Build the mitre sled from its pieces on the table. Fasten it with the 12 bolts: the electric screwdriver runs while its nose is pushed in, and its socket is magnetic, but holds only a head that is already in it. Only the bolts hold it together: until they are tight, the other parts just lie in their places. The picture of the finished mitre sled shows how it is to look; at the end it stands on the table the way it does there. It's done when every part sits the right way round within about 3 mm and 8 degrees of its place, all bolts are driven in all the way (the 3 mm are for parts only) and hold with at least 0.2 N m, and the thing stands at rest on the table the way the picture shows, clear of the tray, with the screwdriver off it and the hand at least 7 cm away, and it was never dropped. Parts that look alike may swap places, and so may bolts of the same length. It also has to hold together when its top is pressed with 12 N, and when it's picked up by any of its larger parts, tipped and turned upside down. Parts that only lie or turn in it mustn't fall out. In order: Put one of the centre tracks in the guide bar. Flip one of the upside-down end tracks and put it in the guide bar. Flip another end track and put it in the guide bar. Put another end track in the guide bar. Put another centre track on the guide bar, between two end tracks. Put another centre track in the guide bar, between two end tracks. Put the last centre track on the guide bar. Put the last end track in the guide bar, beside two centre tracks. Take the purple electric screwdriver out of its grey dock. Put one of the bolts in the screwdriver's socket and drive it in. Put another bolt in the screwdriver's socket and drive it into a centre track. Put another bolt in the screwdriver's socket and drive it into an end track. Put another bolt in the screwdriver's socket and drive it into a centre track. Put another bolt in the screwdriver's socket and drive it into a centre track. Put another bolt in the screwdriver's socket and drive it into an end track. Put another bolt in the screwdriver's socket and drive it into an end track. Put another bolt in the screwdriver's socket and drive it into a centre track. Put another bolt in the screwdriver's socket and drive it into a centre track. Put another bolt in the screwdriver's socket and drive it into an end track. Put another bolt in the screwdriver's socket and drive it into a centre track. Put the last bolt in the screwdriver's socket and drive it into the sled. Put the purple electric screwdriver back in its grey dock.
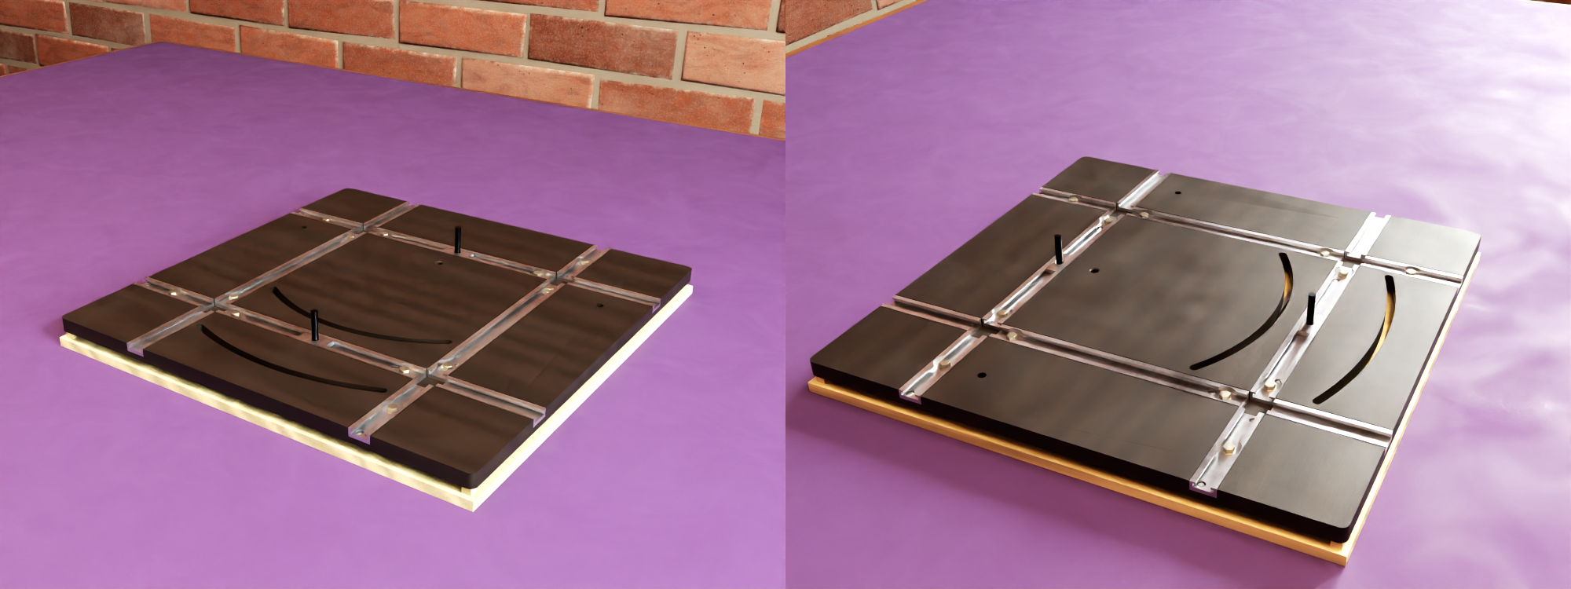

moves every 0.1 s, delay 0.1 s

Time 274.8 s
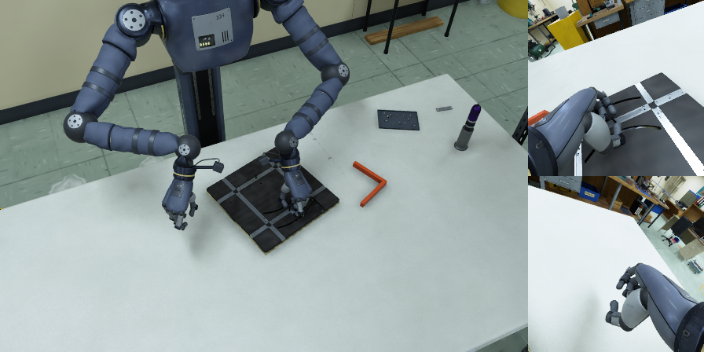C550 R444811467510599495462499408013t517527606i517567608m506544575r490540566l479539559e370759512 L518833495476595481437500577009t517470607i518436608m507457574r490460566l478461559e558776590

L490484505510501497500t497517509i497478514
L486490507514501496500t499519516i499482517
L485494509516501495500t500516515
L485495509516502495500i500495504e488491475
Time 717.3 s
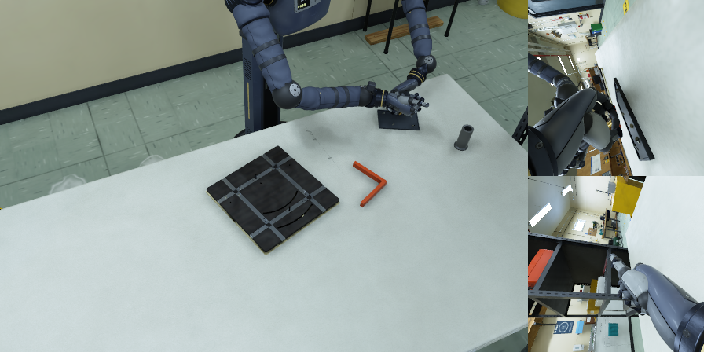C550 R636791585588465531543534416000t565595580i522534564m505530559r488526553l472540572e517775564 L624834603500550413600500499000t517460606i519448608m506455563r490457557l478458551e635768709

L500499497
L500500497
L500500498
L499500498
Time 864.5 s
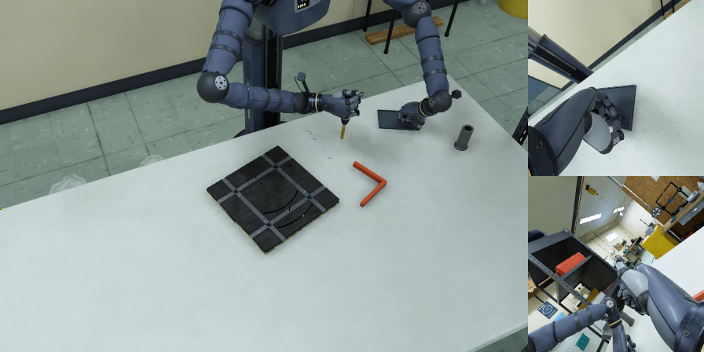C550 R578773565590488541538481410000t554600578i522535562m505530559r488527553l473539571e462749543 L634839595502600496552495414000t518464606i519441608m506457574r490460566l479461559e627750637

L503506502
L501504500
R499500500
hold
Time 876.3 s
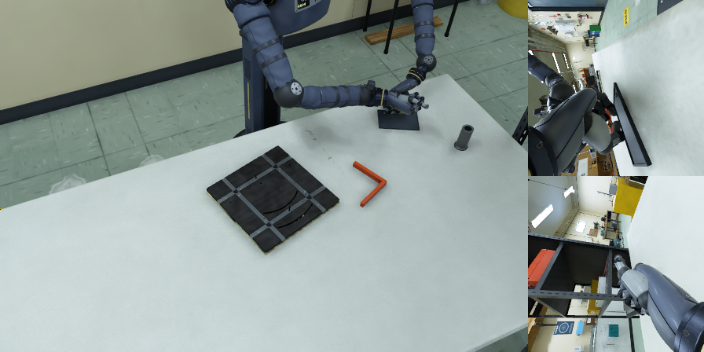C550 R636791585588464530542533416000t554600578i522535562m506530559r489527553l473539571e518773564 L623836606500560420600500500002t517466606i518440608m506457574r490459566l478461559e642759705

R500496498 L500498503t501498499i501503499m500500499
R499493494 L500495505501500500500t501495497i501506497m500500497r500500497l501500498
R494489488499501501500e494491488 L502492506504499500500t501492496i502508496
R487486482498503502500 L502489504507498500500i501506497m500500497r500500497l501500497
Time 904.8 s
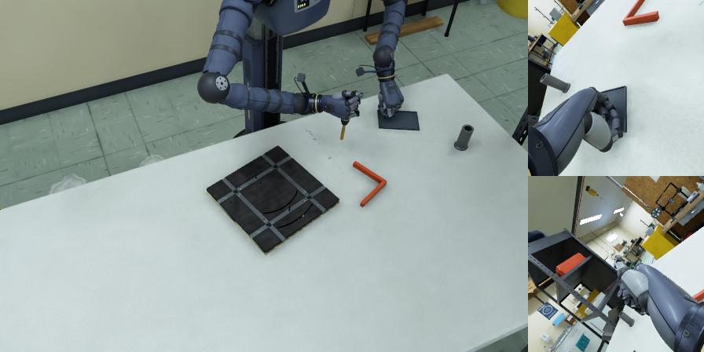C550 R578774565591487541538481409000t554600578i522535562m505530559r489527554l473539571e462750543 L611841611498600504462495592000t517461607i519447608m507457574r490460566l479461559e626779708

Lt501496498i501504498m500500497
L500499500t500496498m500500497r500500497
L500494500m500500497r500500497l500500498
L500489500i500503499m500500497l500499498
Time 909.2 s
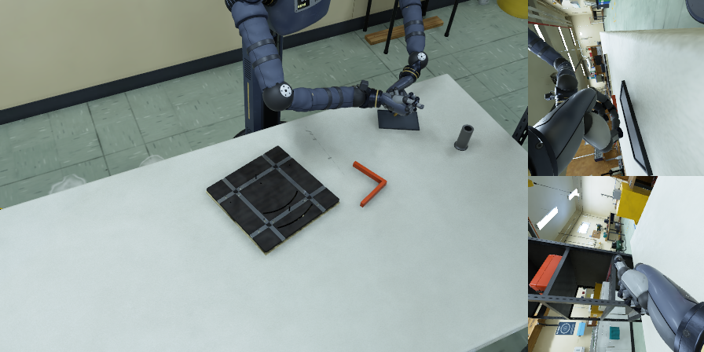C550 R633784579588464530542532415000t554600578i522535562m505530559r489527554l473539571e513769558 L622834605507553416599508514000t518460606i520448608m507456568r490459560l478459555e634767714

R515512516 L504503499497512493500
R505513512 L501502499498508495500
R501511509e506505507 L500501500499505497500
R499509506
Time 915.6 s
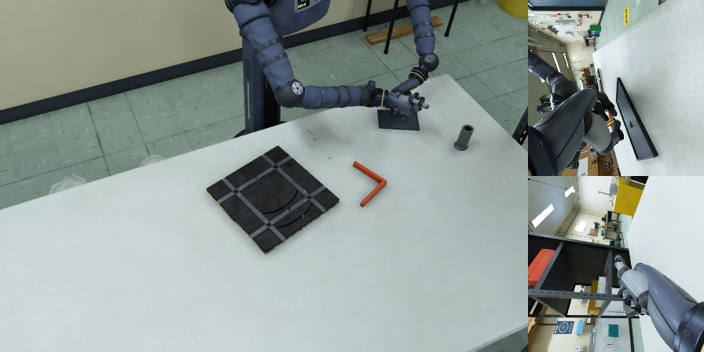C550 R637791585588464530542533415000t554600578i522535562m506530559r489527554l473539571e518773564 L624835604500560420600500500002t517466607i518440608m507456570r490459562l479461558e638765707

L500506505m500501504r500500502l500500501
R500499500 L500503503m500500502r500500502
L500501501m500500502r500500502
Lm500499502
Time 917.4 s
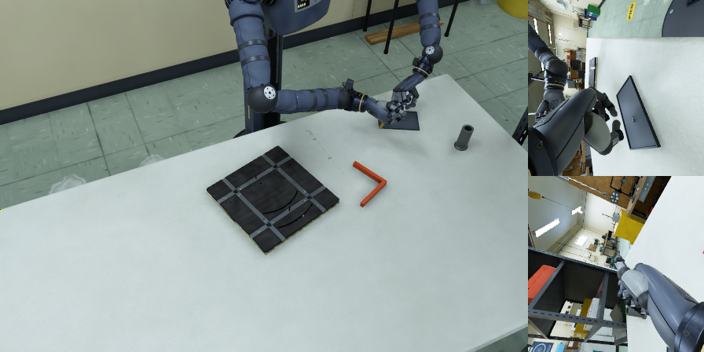C550 R611783561596477518523520405000t554600578i522535562m506530559r489527554l473539571e493764548 L628829603511582444598501520001t517465606i518441608m507456574r490460566l479461559e645753703

R457495467492509504500 L508490489514489504500
R457494466492509503500 L507490489513488504500
R457495467492509503500e463486495 L506491489513488504500
R457495469492509503500 L506492490512488504500
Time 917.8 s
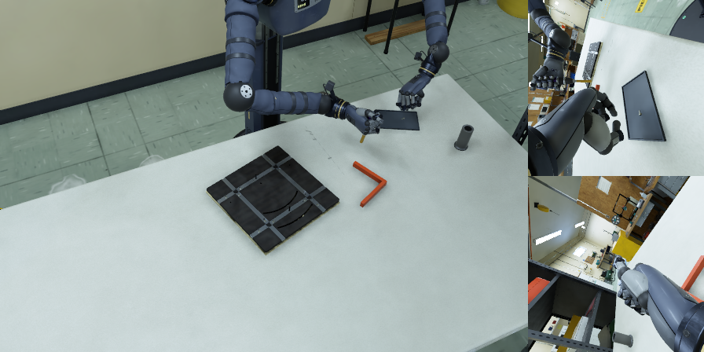C550 R592781546598484507509510401000t554600578i522535562m506530559r489527554l473539571e476758544 L632825599513592464593501536001t517465606i518441608m507456574r490460566l479461559e648748695

R458495469492509502500e467485498 L507493490511487505500
R459495469492508502500 L508494490511486506500
R459495468492509502500 L509494491510486506500
R458495468492509501500 L508493491509486505500
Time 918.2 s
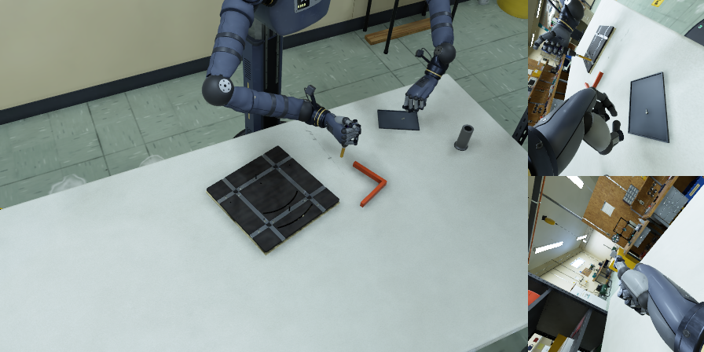C550 R574779531599487496495497400000t554600578i522535562m506530559r489527554l473539571e461751544 L635823596511598482584501555001t517465606i518441608m507456574r490460566l479461559e649746688

R457496469492509501500e473486505 L507493491508486505500
R457497468492509501500 L507494491507486506500
R459499468492509501500 L509496491506485506500
R465504472493508501500 L508498492506486505500
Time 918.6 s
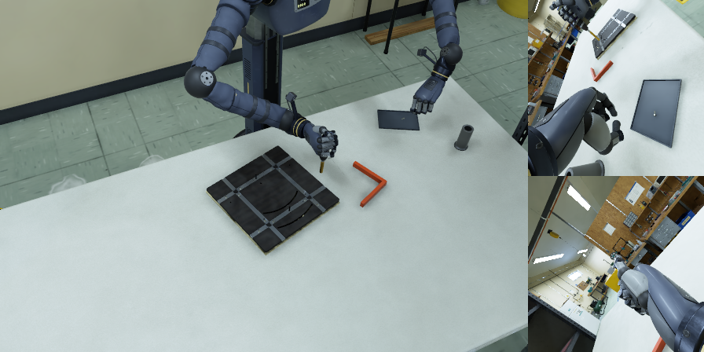C550 R555778517598487484482485403000t554600578i522535562m506530559r489527554l473539571e450746547 L639820592504600495570501572001t517465606i518441608m507456574r490460566l479461559e649744683

R475509480495506501500 L506501493504489504500
R485514489497504501500e501503500 L504505496503493503500
R494518496 L502507499501496502500
R499517499 L501505500
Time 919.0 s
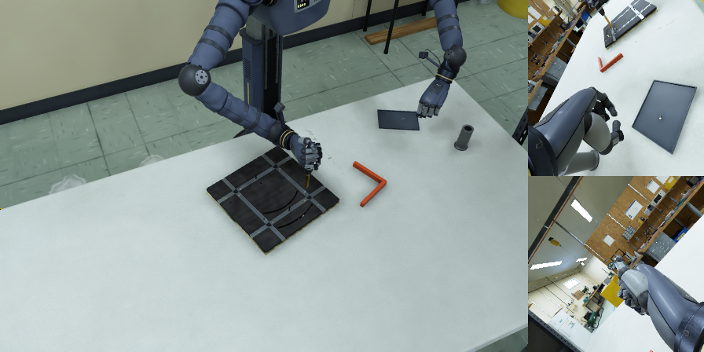C550 R548784510597487479476480405000t554600578i522535562m506530559r489527554l473539571e449748547 L640822590500600500561500579001t517465606i518441608m507456574r490460566l479461559e649745680

R500513500
R500507501
hold
hold
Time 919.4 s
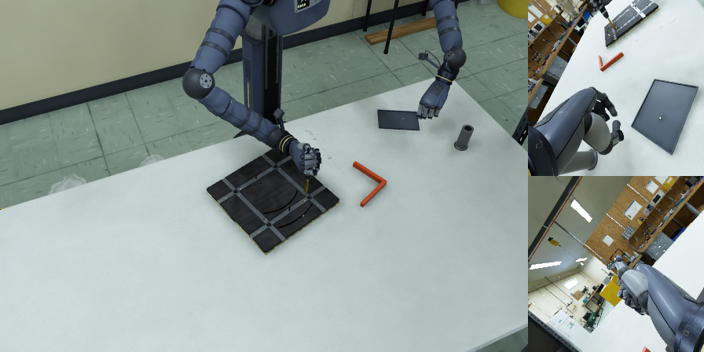C550 R548788510597487479476480405000t554600578i522535562m506530559r489527554l473539571e451750548 L640822590500600499560501580001t517465606i518441608m507456574r490460566l479461559e649745680

hold
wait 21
Le498505501
Le496514504
R500500500 Le494520505
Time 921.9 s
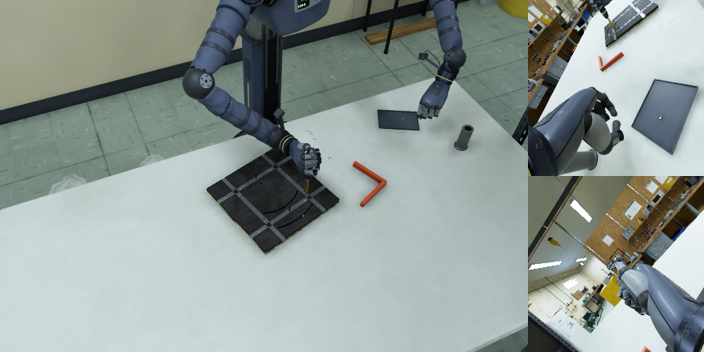C550 R548788510597487479476480405000t554600578i522535562m506530559r489527554l473539571e451750548 L640822590500600499561501580001t517465606i518441608m507456574r490460566l479461559e648748681

Le493522505
Le491522504
Le490523503
Le489523502
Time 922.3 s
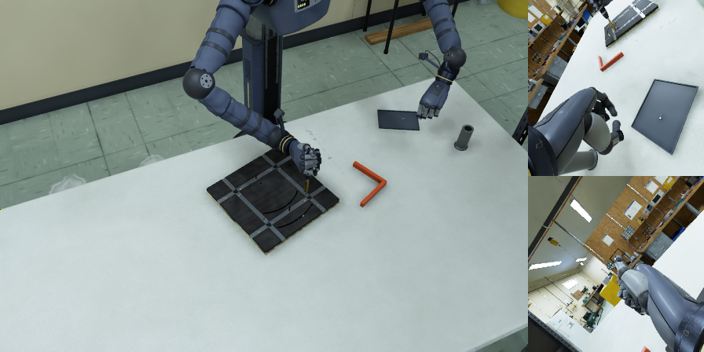C550 R548788510597487479476480405000t554600578i522535562m506530559r489527554l473539571e451750548 L640822590500600499561501580001t517465606i518441608m507456574r490460566l479461559e644757684

Le488523501
Le487523500
L499500500e486523498
Le485523497
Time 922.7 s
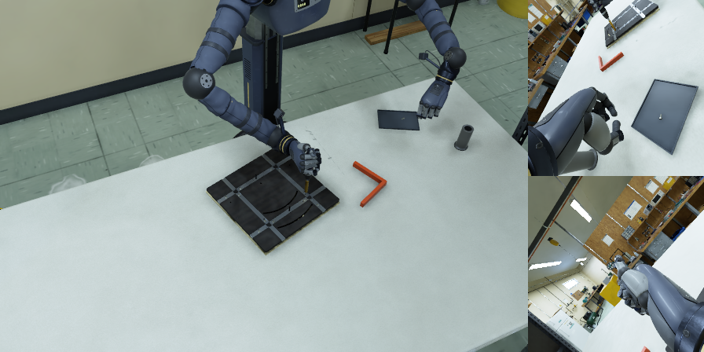C550 R548788510597487479476480405000t554600578i522535562m506530559r489527554l473539571e451750548 L640822590500600499560501580001t517465606i518441608m507456574r490460566l479461559e638767684

Le484522495
Le482522494
Le481521492
Le480520490
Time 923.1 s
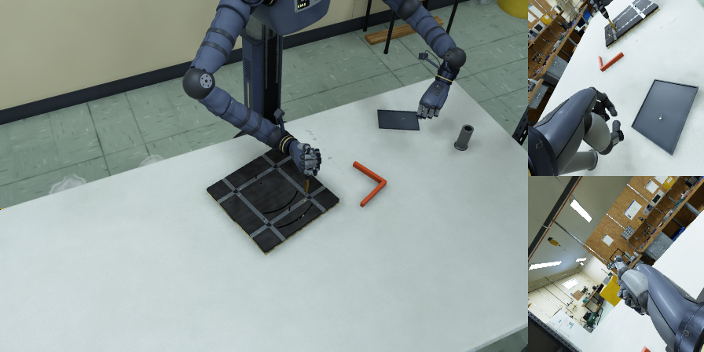C550 R548788510597487479476480405000t554600578i522535562m506530559r489527554l473539571e451750548 L640822590499600499560501580001t517465606i518441608m507456574r490460566l479461559e631777682

Le479519488
Le478518487
Li500501500e477517485
R500498501 L499501502501499500500e482513490
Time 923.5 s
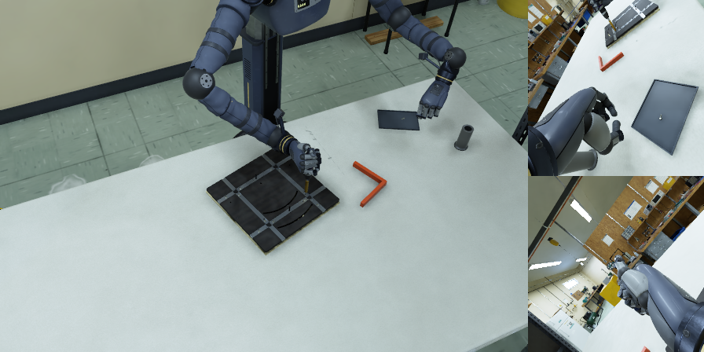C550 R548788510597487479476480405000t554600578i522535562m506530559r489527554l473539571e451750548 L640822590499600499560501580001t517465606i518441608m507456574r490460566l479461559e621785676

R500495500 L498502504501496500500
R500491500 L498504506500491499500
R500487500 L497508510500487499500
R500483502 L494510513500484500500
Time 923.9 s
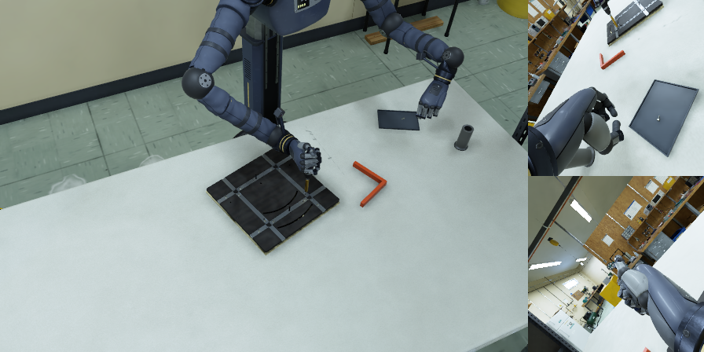C550 R548786510597487479476480405000t554600578i522535562m506530559r489527554l473539571e450748548 L639824592500600500553500585001t517465606i518442608m507456574r490460566l479461559e616789680

R501480505 L492511514500482500500
R508480514500498500500 L492511514500482500500
R517482524500496500500e503497497 L493510514500482500500
R524488533500494500500 L493511514500481500500
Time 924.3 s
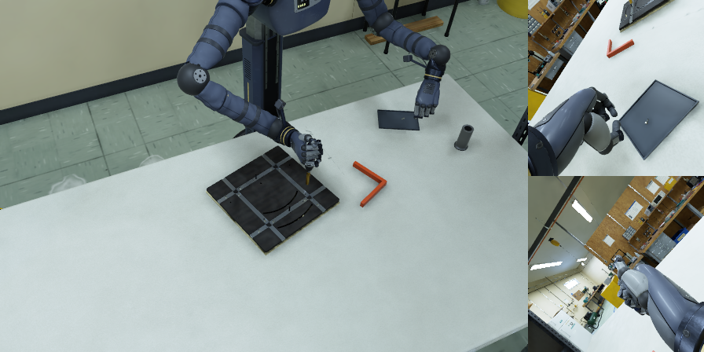C550 R550778514597487480478480405000t554600578i522535562m506530559r489527554l473539571e448746547 L636829598500600500529500596001t517465606i518442608m507456574r490460566l479461559e609795690

R526494540500493500500 L493512514500481500500e474511518
R526497543500490500500 L494512512500484500500
R526498543500487501500 L495513510500487500500
R525497542500485501500 L497512507500491500500
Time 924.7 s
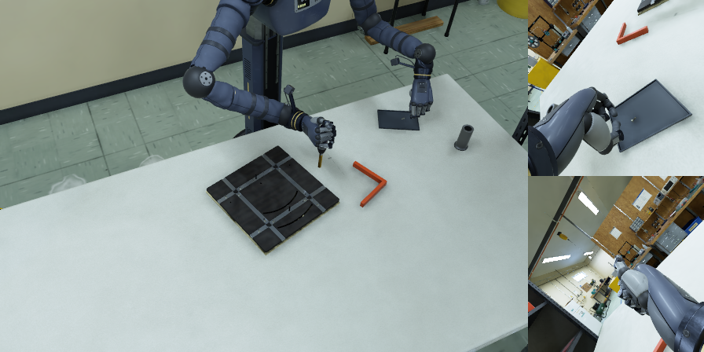C550 R561775532599486492490480402000t554600578i522535562m506530559r489527554l473539571e453749546 L634834604499600500503500600001t517465606i518442608m507456574r490460566l479461559e599799696

R524496541500484500500e513502496 L499510504
R522496540500482500500 L499506502
R520497538499482501500
R517498535499482501500
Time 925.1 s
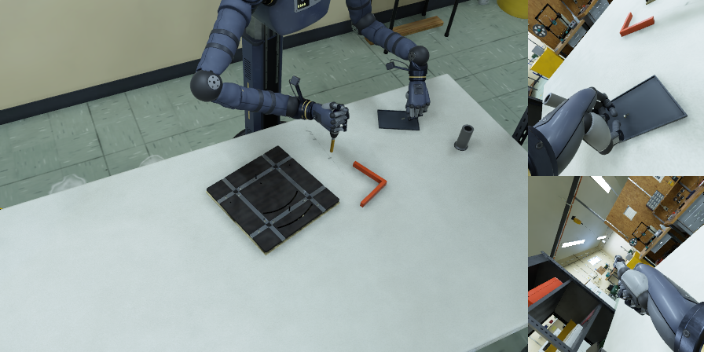C550 R571774551598486517514480403000t554600578i522535562m506530559r489527554l473539571e458750545 L633837605499600500497500600001t517465606i518442608m507456574r490460566l479461559e596799698

R515498530500483501500
R512499523500486501500e510497496
R508499515500490500500
R504499508
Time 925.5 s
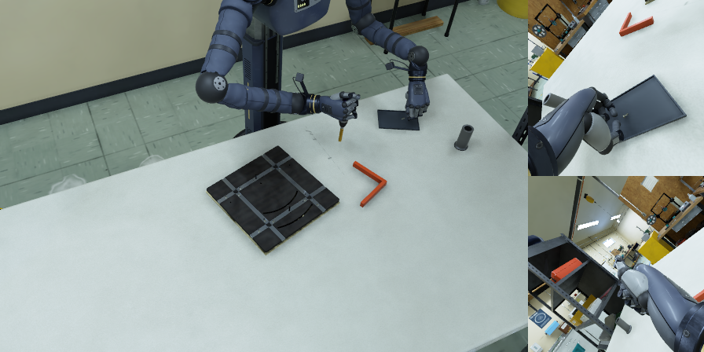C550 R577773564591486538535480409000t554600578i522535562m506530559r489527554l473539571e462750543 L633837605499600500497500600001t517465606i518442608m507456574r490460566l479461559e596799698

R501499503499498501500 L500500500
hold
L500500500500499500500
hold
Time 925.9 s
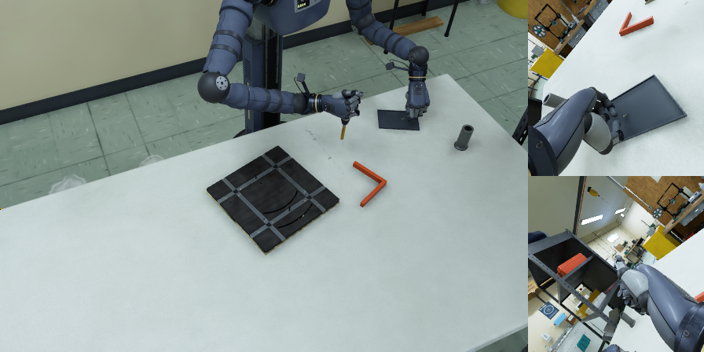C550 R578773565590487541538480410000t554600578i522535562m506530559r489527554l473539571e462750543 L633837605499600500497500600001t517465606i518442608m507456574r490460566l479461559e596799698

hold
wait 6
L499500500
L496501499
L493502499
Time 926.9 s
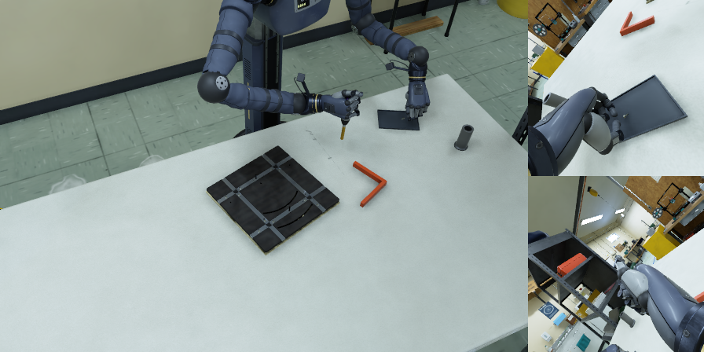C550 R578773565590487541538480410000t554600578i522535562m506530559r489527554l473539571e462749543 L633838605499600500496500600001t517465606i518442608m507456574r490460566l479461559e596799697

L490504498
L489505497
L492506498
L496506499
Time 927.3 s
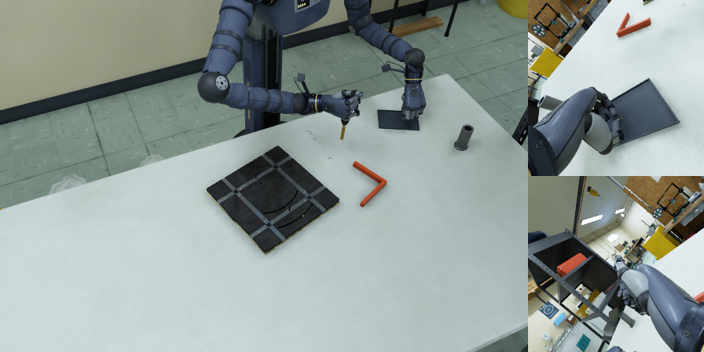C550 R578773565590487541538480410000t554600578i522535562m506530559r489527554l473539571e462749543 L629840604499600500497500600001t517465606i518442608m507456574r490460566l479461559e593800697

L499505500
L500503500
hold
hold
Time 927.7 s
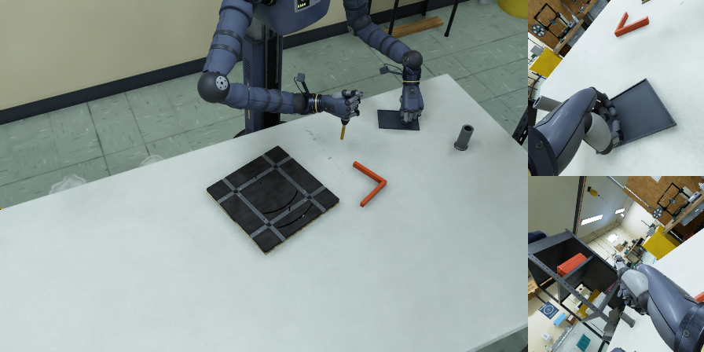C550 R578773565590487541538480410000t554600578i522535562m506530559r489527554l473539571e462749543 L628841604500600500496500600000t517465606i519442608m507456574r490460566l479461559e593800697

Lt500496500i500505500
hold
hold
Lt500497500i500504500
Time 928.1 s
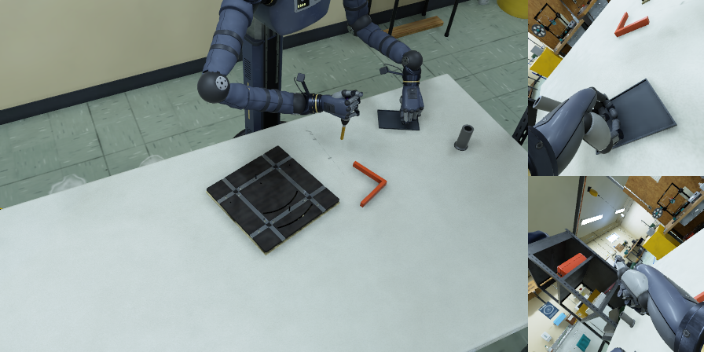C550 R578773565590487541538480410000t554600578i522535562m506530559r489527554l473539571e462750543 L628841604500600499496501600000t517461606i519446607m507456574r490460566l479461559e593800697

Lt500497500
Lt501500500i500500501
Lt500499499i500501499m500500499r500500499
Lt501498498i501503498m500500497r500500497l500500498
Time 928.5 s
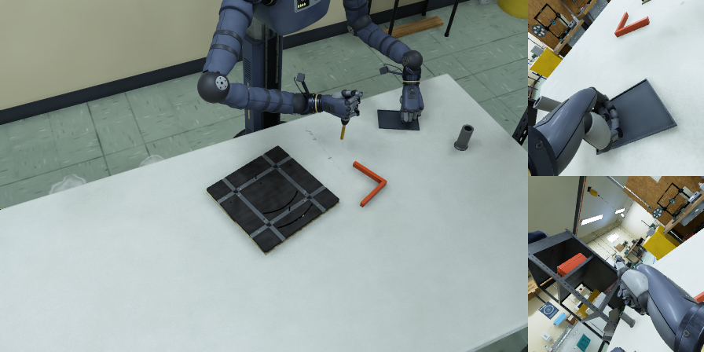C550 R578773565590487541538480410000t554600578i522535562m506530559r489527554l473539571e462750543 L628841604500600499496501600000t518460607i519447608m507456574r490460566l479461559e593800697

hold
L500500501t500497498m500500497r500500497l501500497
L500495501t500498499m500500497r500500497
L500490501m500500497r500500497l501500498
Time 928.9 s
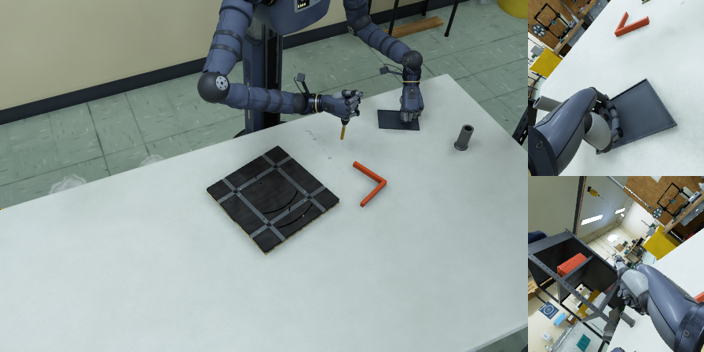C550 R578773565590487541538480410000t554600578i522535562m506530559r489527554l473539571e462750543 L628841604499600500496500600000t518460606i520447608m507456571r490460563l479461557e593800697

L500491500m500500497l500499498
Lm500500497r500499498
hold
Lm500500499
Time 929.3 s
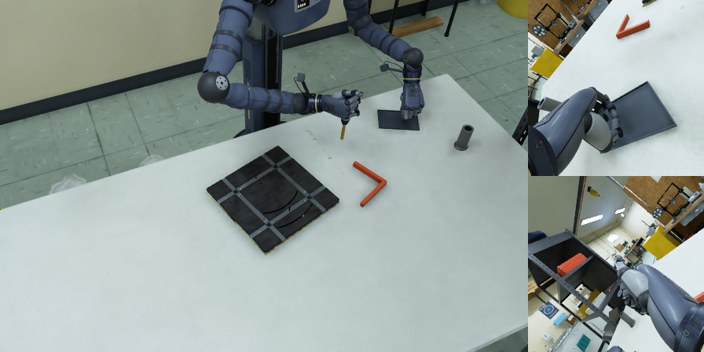C550 R578773565590487541538480410000t554600578i522535562m506530559r489527554l473539571e462749543 L628838604499600500496500600000t518460606i520448608m507456567r490459560l479460554e593800697

Lt500499499m500500501
hold
Li500502499
Lr500500501
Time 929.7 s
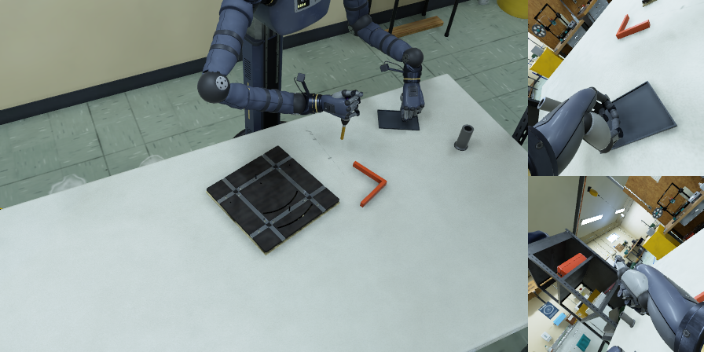C550 R578773565590487541538480410000t554600578i522535562m506530559r489527554l473539571e462749543 L628838604499600500496500600000t518461606i520448607m507456568r490459560l479460554e593800697

L500499500500501499500
L500498500500503498500
L499497501499506496500
L498496501499510493500
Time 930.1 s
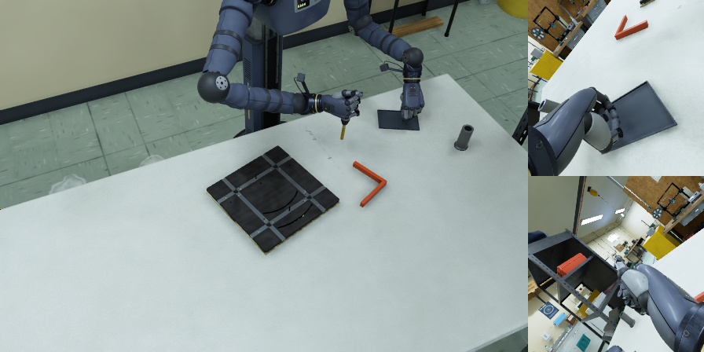C550 R578773565590487541538480410000t554600578i522535562m506530559r489527554l473539571e462749543 L628837604503600499501501600000t518461606i519448608m507456568r490459561l479460554e594800698

L497495501499513491500
L497494500498515491500
L497494500498516491500
L497494501498516490500t500498500
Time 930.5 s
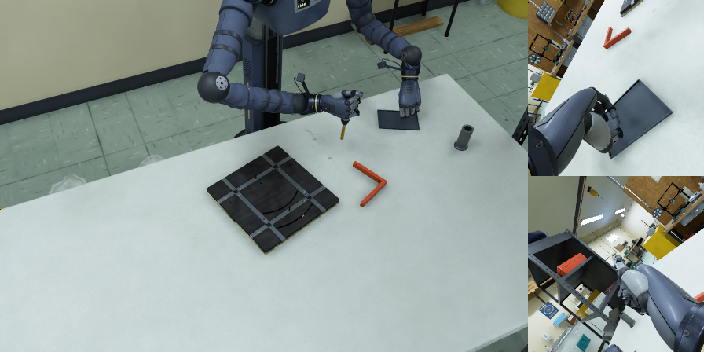C550 R578773565590487541538480410000t554600578i522535562m506530559r489527554l473539571e462749543 L627835604516599495523501597000t518461606i519448608m507456568r490459561l479460554e598798701

L497495502497516490500
L497496502496515491500
L497498502496515491500
L497498501495516491500
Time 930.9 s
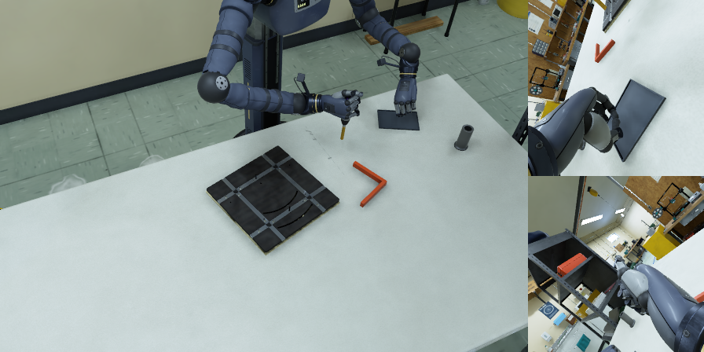C550 R578773565590487541538480410000t554600578i522535562m506530559r489527554l473539571e462749543 L626833604528595485545501589000t518461606i519448608m507456568r490459561l479460554e601796705

R501500500 L498498501494516491500
R503500500501500500500 L498499502494516492500
R507500500504500500500 L498499503494516493500
R516501500508500500500 L498500502493515493500
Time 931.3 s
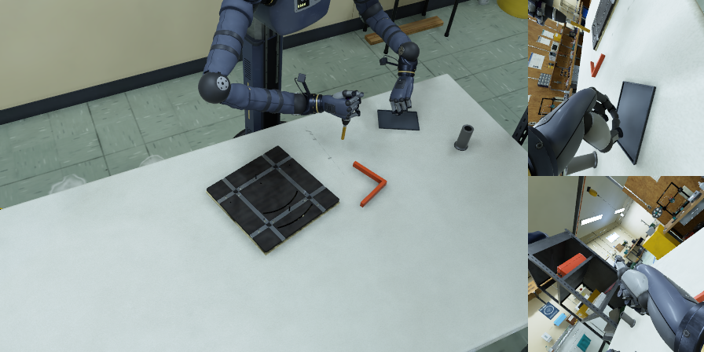C550 R579773565590485541538482409000t554600578i522535562m506530559r489527554l473539571e464750543 L626832604534589469565501576000t518461606i519448608m507456568r490459561l479460554e605793710

R526502500512499500500 L499500502492515493500e511491512
R533504500515499500500 L499501502492515493500
R538505502516499501500e534512500 L500501502492516494500
R543506505516499501500 L499502502492516495500
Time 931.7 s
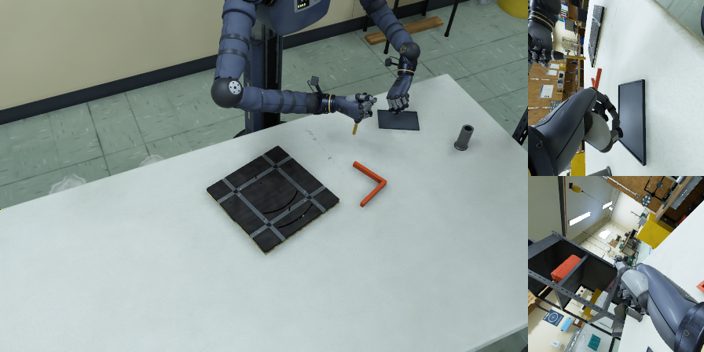C550 R593775565589476538540502408000t554600578i522535562m506530559r489527554l473539571e476755543 L625832604534581452581501559000t518461606i519448608m507456568r490459561l479460554e610789715

R546508508516499500500e544515506 L499502502491516495500
R547510511515500500500 L499503502491516495500
R547511514513500501500 L499503502491515495500
R547512518511500501500e545516517 L499503502490515496500
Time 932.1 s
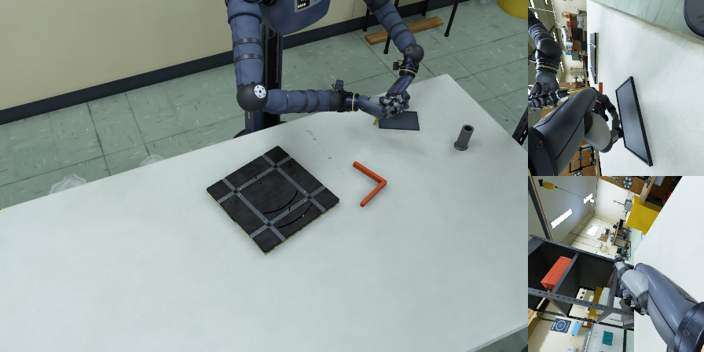C550 R613779569589468533541522411000t554600578i522535562m506530559r489527554l473539571e494763548 L624833604527571434592501538000t518461606i519448608m507456568r490459561l479460554e612787717

R546511520509500501500 L500503502490516497500
R543509522507500501500e543512521 L500503501489517498500
R537509522505500501500 L500504501489516498500
R528510519 L500504502491515498500
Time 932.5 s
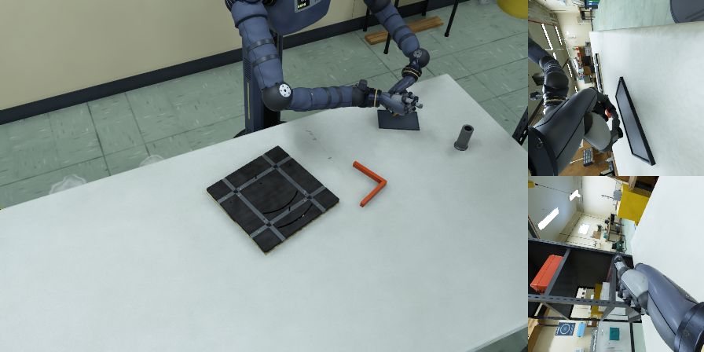C550 R632783578588464530542531415000t554600578i522535562m506530559r489527554l473539571e512769557 L624834604511558419599501515000t518461606i519448608m507456568r490459561l479460554e612789714

R518512516501500501500e520507517 L500503501492513498500
R508513513 L499502500494509499500
R502512510 L499501500496506499500
R499509506
